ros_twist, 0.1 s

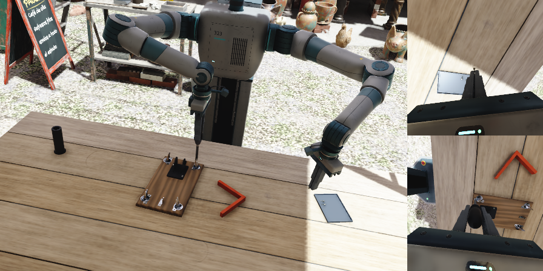R 504 -46 160, 0 1 -100, 100 -6 0, 33. L 584 416 72, -13 -5 -99, -79 -59 14, 2. Base. Camera 1760 149 982, -83 -12 -54, -19 98 8

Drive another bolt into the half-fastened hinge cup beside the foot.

right_twist: {linear: {x: -0.004, y: -0.002, z: -0.002}, angular: {x: 0.00, y: 0.00, z: 0.00}}
right_gripper: {position: 0.023}
left_twist: {linear: {x: 0.003, y: -0.235, z: 0.016}, angular: {x: -0.53, y: -0.14, z: -0.38}}
left_gripper: {position: 0.000}
cmd_vel: {linear: {x: 0.000, y: 0.000}, angular: {z: 0.00}}
